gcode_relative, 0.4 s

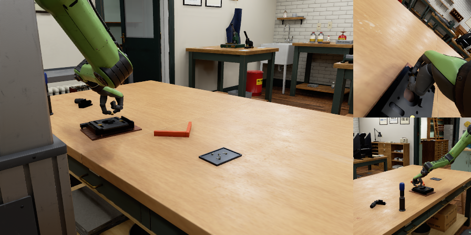R 419 -517 50, -1 0 -100, 9 -100 0, 2, tips 17 34 106, 18 59 108, 7 44 68, -10 41 60. Base. Camera -646 20 389, 74 -61 -29, -64 -77 -1

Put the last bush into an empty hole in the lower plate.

G91 G1 X0.1 Y-7.0 Z-11.9 A0.0 B0.0 C0.0 S0.4
